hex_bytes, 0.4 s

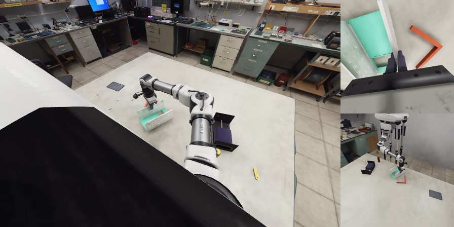R -138 616 577, -1 100 1, -56 -1 83, 6. Base. Head 35 50. Camera 699, 0 77 64, 100 0 0

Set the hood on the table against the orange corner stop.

7FC7F686C800800800F4D800800800800800
